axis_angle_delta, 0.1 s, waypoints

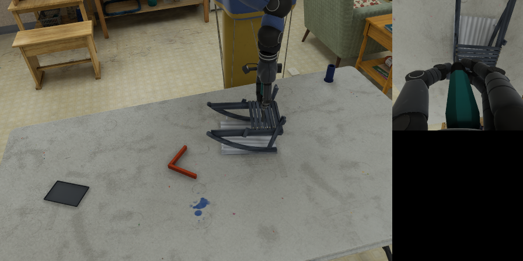R 909 -284 269, -3 0 -100, -97 23 3, 18, tips 0 -23 176, 15 16 177, -15 19 177. Base. Camera 1864 -687 1038, -74 11 -66, 20 98 -7

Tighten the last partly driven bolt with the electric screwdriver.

position: -0.1 0.0 0.1; rotation: -0.58 -0.81 -0.04 0.9; gripper: 0.3; thumb: 0.0 2.1 -0.9; index: 0.0 -1.8 -0.8; middle: 0.0 -1.7 -0.7
base: 0.0 0.0 0.0
